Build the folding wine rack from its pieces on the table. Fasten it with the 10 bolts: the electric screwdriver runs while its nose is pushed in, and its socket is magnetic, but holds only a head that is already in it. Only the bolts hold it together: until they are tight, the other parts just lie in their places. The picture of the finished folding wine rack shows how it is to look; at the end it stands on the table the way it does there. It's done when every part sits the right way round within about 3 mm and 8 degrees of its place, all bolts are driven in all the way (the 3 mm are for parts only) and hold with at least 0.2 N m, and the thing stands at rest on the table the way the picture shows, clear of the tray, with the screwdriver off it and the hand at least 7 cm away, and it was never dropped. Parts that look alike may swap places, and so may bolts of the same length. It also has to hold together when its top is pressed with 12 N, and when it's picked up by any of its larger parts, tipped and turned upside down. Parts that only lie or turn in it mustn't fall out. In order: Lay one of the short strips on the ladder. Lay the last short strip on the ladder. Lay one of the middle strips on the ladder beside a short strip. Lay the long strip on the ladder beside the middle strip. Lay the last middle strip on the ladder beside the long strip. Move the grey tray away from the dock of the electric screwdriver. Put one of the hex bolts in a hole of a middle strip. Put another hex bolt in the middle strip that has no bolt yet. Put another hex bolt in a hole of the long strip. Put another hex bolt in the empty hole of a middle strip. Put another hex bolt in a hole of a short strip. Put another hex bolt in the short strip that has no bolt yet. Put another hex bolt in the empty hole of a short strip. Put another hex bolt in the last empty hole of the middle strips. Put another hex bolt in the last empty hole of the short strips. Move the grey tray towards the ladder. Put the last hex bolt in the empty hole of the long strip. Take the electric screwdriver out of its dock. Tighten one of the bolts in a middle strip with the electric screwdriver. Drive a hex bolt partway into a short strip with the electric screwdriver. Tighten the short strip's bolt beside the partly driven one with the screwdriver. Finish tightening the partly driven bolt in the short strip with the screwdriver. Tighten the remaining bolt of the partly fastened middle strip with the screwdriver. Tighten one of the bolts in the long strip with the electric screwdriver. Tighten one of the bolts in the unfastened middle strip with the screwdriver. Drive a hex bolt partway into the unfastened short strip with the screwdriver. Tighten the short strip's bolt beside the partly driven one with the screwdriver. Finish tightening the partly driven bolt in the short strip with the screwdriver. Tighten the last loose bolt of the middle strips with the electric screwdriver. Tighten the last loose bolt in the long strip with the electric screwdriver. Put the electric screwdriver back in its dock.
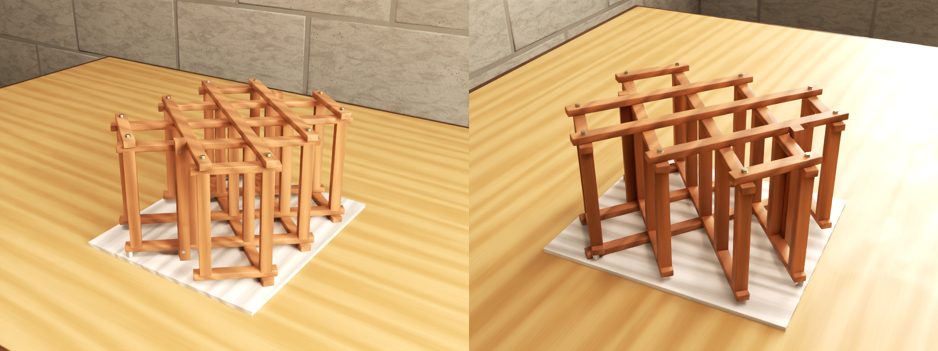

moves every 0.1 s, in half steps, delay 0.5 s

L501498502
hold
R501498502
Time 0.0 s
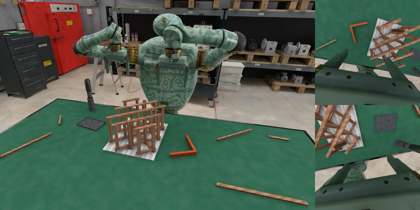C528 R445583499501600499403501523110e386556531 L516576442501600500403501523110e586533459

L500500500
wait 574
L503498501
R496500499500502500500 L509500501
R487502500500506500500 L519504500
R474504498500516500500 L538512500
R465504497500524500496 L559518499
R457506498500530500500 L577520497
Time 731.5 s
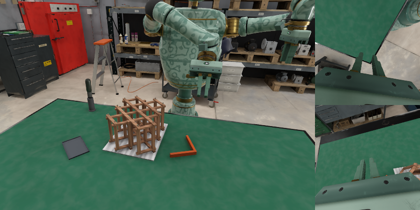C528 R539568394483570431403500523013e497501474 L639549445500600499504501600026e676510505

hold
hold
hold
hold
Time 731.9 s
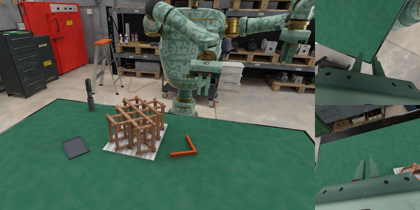C528 R539568394483570431403500523013e497501474 L639549445500600499504501600026e676510505

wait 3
R496498506
R487496513499502498500
R470496525503504495500
R452496539506508492505
R436496555506512487500
R428498567508514485505
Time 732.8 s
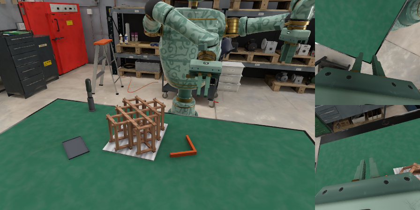C528 R539568394484570431403500523013e497501474 L639548446500600499504501600026e676510505

R421500573508516485500
R419500574509518484505
R416500575511518484500
R417502572511518484506
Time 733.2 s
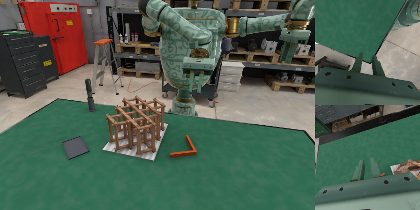C528 R532567401484572433404504527018e490497475 L639548445500600499504501600026e676510505

R415500573509520484500
R417498572509520484505e398518555
R419494572510520486500
R418496570512520485506e407534569
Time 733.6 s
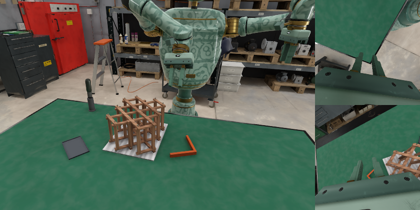C528 R515567416486578439409513539028e471491481 L639548446500600499504501600026e676510505

R419496572512520485500e408546578
R419498574510520486505e412556584
R419500574511520488500
R417504572511522488506e435564594
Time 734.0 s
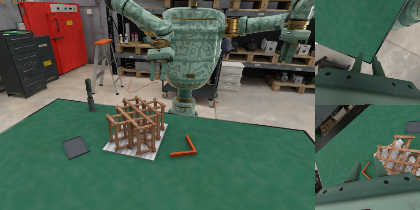C528 R495567433488584447418522553039e444493495 L638548446500600499504501600026e676510505

R418504570511522488500
R416506569513522489505
R414504571513522489500
R416504575511522490505
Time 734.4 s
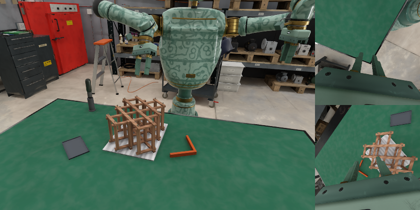C528 R480566446490588453428526564050e430501509 L638548445500600499504501600026e676510505

R417504579511522490500
R417506579512524492504
R416506577514524491500
R417506572515522493500
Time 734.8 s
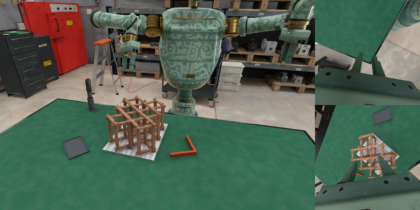C528 R463567461491592462441526577061e417515530 L639548446500600499504501600026e676510505

R418508570513522494500
R418512570513524494500
R417512572513524494500
R420512576513524494500
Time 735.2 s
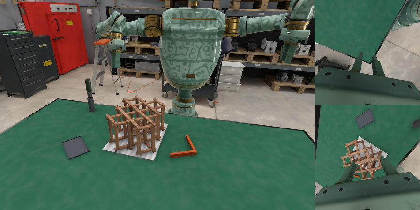C528 R445568477494595470457524587070e415533552 L638548446500600499504501600026e676510505

R420516576513522496500e518484559
R421520571513522496500
R418526570513522496500e515472544
R418530570513522496500
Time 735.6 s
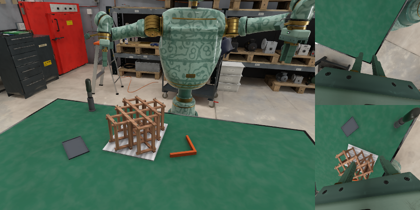C528 R425570493496598480475518595070e420541572 L639548446500600499504501600026e676510505

R423536566512520498500
R429540560510518499500
R440550552508516499500
R450562544506512500500
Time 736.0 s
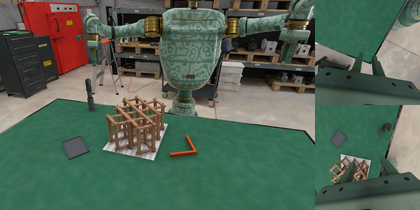C528 R409575509498599490491510599070e423537583 L639548446500600499504501600026e676511505

R467562532504506501500
R483556518e503504503
R494542508
R499526503
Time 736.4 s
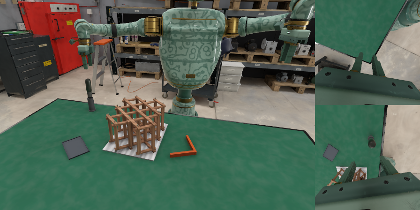C528 R395582520499600496503504600070e425535587 L639548446500600499504501600026e676511505

R500512500
R500502500
hold
hold
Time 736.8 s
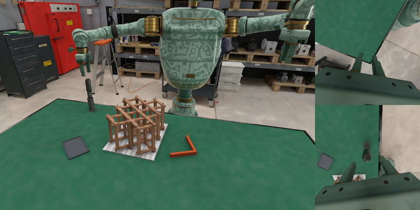C528 R389595526500600499507501600070e426537588 L638548446500600499504501600026e676510505

hold
hold
hold
hold
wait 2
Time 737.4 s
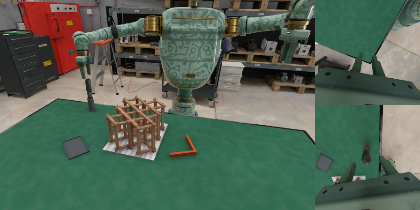C528 R389597526499600499507501600070e426537588 L638548446500600499504501600026e676510505

R502502499
R501510497
R503520495
R503536495
R501546497
R500552500e502524493
R500552500
R500550500500502500500
R502544499e502522493
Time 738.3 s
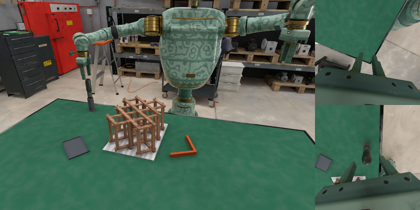C528 R389600525499600499507501600070e426538588 L639548446500600499504501600026e676510505

R502536499
R500530500
R498522501
R500516500500500500486
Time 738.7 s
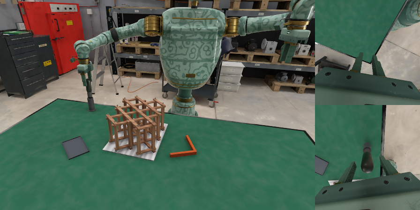C528 R389611525499600499507501600070e426542586 L638548446500600499504501600026e676510505

R499512498
R499508498
R500502500
hold
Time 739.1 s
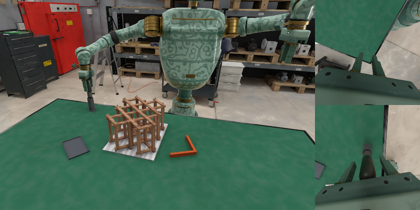C528 R389619525499600499508501600070e426546584 L639548446500600499504501600026e676510505

hold
R500498500500500500460
R500500500500500500460
R500500500500500500460
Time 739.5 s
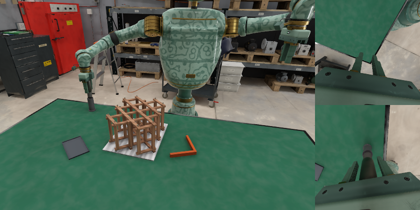C528 R389622524499600500508501600056e426547583 L638548446500600499504501600026e676510505

R500500500500498500490
R500500500500498500490
R500500500500500500490
hold
